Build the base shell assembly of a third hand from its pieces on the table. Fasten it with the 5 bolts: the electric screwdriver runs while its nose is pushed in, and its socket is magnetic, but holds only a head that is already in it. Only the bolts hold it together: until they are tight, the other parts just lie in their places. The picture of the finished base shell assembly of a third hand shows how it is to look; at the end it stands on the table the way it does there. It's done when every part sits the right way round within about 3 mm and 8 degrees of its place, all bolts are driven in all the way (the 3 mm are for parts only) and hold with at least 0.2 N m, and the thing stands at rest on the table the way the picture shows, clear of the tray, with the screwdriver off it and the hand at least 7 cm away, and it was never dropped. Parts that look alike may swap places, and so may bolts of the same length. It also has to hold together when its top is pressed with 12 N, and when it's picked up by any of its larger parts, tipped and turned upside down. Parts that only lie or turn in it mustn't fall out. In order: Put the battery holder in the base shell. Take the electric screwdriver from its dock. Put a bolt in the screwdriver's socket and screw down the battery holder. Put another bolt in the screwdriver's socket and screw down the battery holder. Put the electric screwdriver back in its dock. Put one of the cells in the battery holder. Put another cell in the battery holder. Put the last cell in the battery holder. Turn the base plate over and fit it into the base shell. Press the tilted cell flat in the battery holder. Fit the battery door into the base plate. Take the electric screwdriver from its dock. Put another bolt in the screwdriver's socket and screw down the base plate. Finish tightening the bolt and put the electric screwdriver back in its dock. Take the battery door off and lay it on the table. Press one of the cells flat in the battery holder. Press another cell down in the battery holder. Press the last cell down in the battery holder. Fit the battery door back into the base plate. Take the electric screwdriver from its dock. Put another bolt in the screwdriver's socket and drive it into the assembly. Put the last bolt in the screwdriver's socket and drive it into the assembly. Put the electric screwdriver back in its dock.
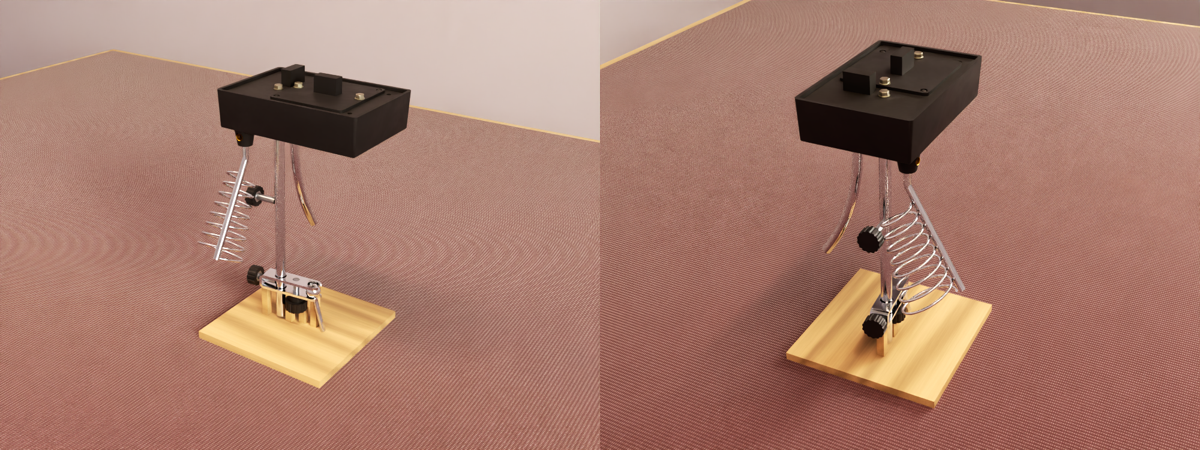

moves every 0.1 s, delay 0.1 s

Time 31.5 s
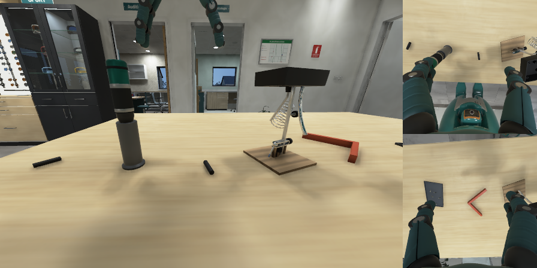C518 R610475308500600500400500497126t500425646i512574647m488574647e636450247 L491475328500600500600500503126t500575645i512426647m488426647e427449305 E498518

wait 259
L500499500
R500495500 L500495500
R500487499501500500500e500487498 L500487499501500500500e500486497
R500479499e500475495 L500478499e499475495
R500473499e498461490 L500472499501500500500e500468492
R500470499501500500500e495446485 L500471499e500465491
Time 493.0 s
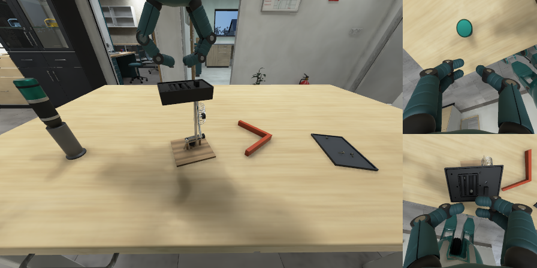C535 R490510322501600500594499533018t500482630i512517631m488517631e559458293 L402503310500600500587500450022t500520645i512481646m488481647e372434242 E500535

hold
R500500500
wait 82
R505500504t500491500i500509500m500508500
R513501511t500484501i500517502m500517502
R519501516t500482508i500524514m500524514
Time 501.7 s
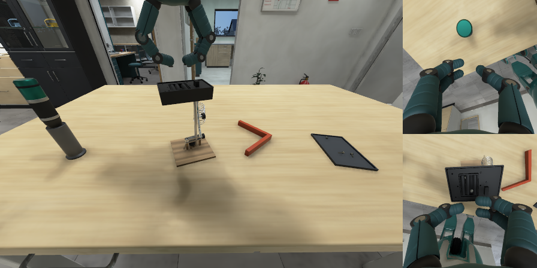C535 R491510323501600500594499533020t500481630i512518631m488518631e559458293 L402503310500600500587500450022t500520645i512481646m488481647e372434242 E500535

R521501517t500474515i500522514m500523514
R521502517499500500500t500475513i500528511m500528511
R521504516t500472508i500523505m500523505
R516509511t500477503i500526502m500525502
R510514506t500484501
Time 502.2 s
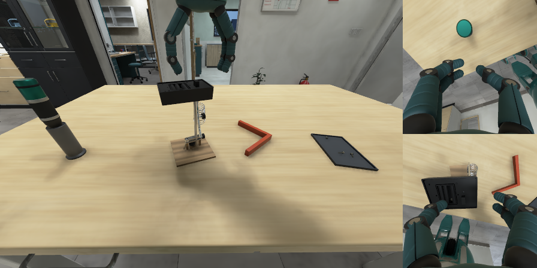C535 R502511332500600499594500533094t500445645i512555646m488555646e565459293 L402503310500600500587500450022t500520645i512481646m488481647e371434242 E500535

R504514503t500489500i500510500m500510500
R501509501
R499504500i500501500m500501500
R500502500
R500502500
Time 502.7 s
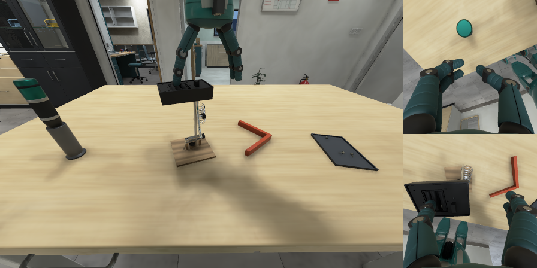C535 R504517334501600499594500533126t500426646i512573647m488573647e567462293 L402503310500600500587500450022t500520645i512481646m488481647e371434242 E500535

R500502500
R500502499
hold
R501500500t500501500
R502500501
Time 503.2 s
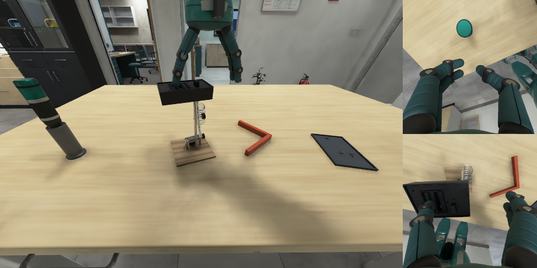C535 R504518334500600499594500533126t500425646i512573647m488573647e567463293 L402503310500600500587500450022t500520645i512481646m488481647e371434242 E500535

R503501501t500501499
R503501501
hold
Rt500501500
R500497500
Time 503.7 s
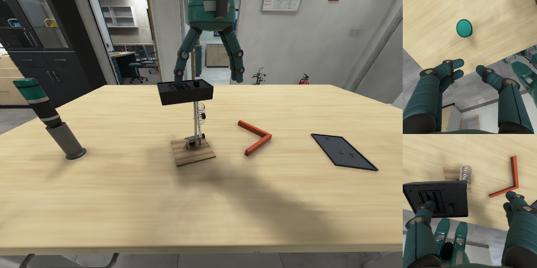C535 R505518334500600499594500533126t500426645i512573647m488573647e567463293 L402503310500600500587500450022t500520645i512481646m488481647e371434242 E500535

R500493500
R500488500
R499484500t500500501
R497486493e502489500
R496492483
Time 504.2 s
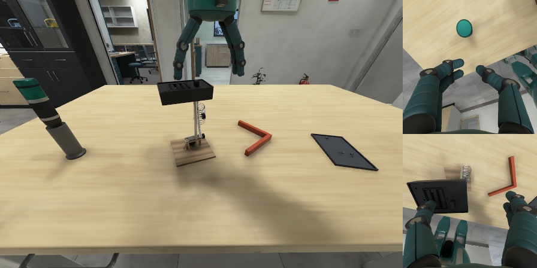C535 R505513334500600499594500533126t500426645i512573647m488573647e567460293 L402503310500600500587500450022t500520645i512481646m488481647e371434242 E500535

R495497480500500500500
R495499482
R497501488
hold
hold
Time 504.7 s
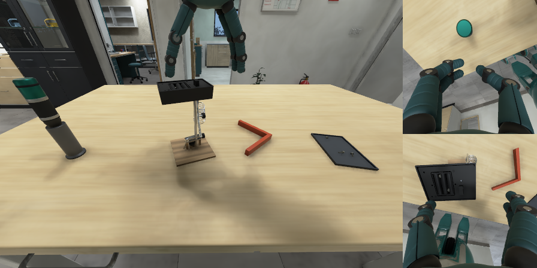C535 R503511326500600500594500533126t500426646i512573647m488573647e570458293 L402502310500600500587500450022t500520645i512481646m488481647e371434242 E500535

R500500500
hold
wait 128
B501497500
B502492500
B503487500
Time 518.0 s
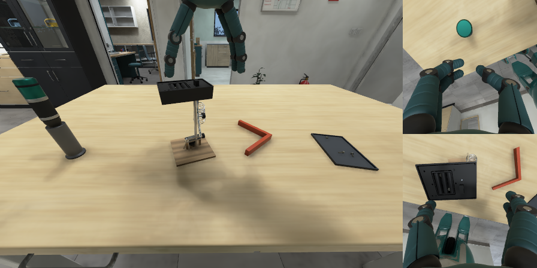C535 R503511325501600500594500533126t500426646i512573647m488573647e570458293 L402503310500600500587500450022t500520645i512481646m488481647e372434243 E500535

B504482500
B505478500
B506474500
B507471499
B507469499
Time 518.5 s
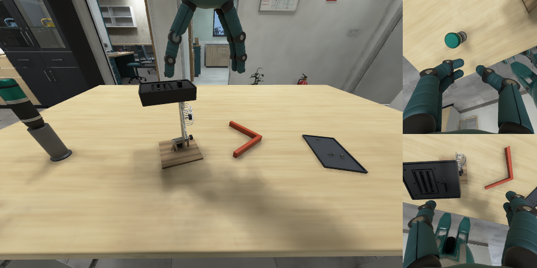C535 R503511325501600500594500533126t500426646i512573647m488573647e572458293 L402503310500600500587500450022t500520645i512481646m488481647e373434243 E500535

B507467500
B508465500
B509464500
B509463500
B508463500
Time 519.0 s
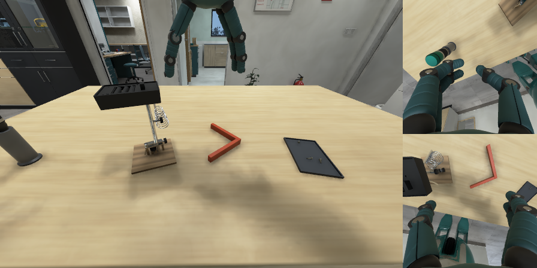C535 R503511325500600500594500533126t500426646i512573647m488573647e570458293 L402503310500600500587500450022t500520645i512481646m488481647e371434243 E500535

B508464499
B508466499
B508468500
B507470500
B506473500
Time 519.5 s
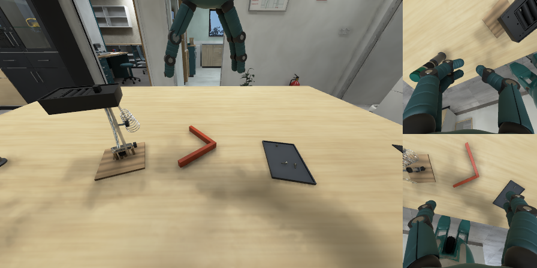C535 R503511325500600500594500533126t500426646i512573647m488573647e570458293 L402502310500600500587500450022t500520645i512481646m488481647e371434242 E500535

B505476500
B505480500
B504485499
B502490499
B501494500
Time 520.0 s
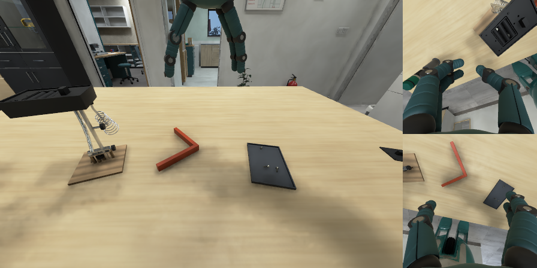C535 R503511325500600500594500533126t500426646i512573647m488573647e570458293 L402502310500600500587500450022t500520645i512481646m488481647e371434242 E500535

hold
hold
hold
hold
hold
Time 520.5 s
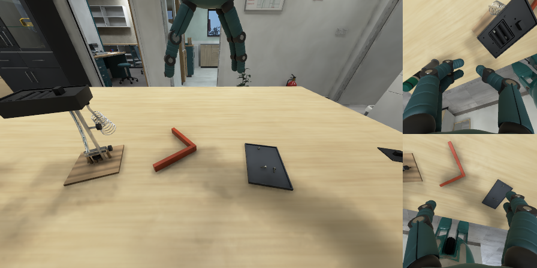C535 R503511325500600500594500533126t500426646i512573647m488573647e570458293 L402503310500600500587500450022t500520645i512481646m488481647e371434242 E500535

hold
hold
hold
hold
hold
hold
hold
hold
Rt500499500m500501500
Ri500501500
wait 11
Rt500502500i500498500m500498500
R507497500500502500500t500511500i500489500m500489500 L496496500
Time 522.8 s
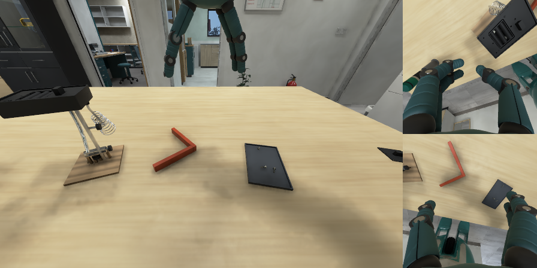C535 R503511325500600500594500533126t500425646i512574647m488574647e570458293 L402503310500600500587500450022t500520645i512481646m488481647e371434242 E500535

R516495499500505500500t500511500i500488500m500489500 L491491500
R529501499500509500500t500510499i500489499m500490499 L481493499
R540510499500512500500t500507499i500490499m500490499 L470500499
R547515499500514500500t500507500i500489500m500490500 L465506499
R549516500500515500500t500506500i500488500m500489500 L465506500
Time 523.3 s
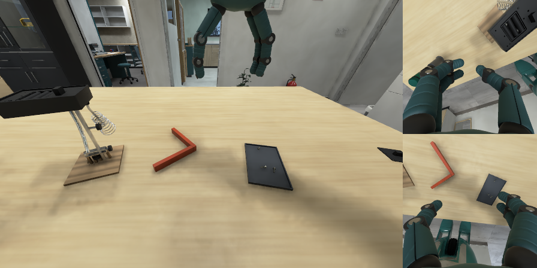C535 R517512325500600500598500519101t500439646i512557646m488558647e581459290 L392501310500600500587500450022t500520645i512481646m488481647e370435239 E500535

R548516500500515500500t500506500i500487500m500488500 L471504500
R547515499499515500500t500507500i500488500m500489500e536503482 L479502499
R547514499499515500500t500508500i500488500m500488500 L488501499
R548513499500515500500t500508500i500488500m500488500
R548515499500515500500t500509500i500488500m500488500
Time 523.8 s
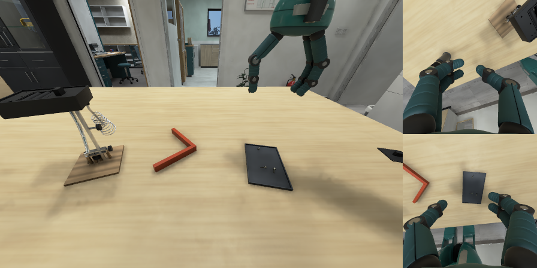C535 R541520324500600500600500493077t500448646i512541647m488543647e602462281 L380503309500600500587500450022t500520645i512481646m488481647e368437236 E500535

R548515500500515500500t500509500i500488500m500488500
R547516500500514500500t500509500i500488500m500488500 L500500500
R548516499500514499500t500511500i500488500m500488500e524499478
R549515499500515499500t500512500i500489500m500487500
R549515500500515500500t500512500i500495500m500494500
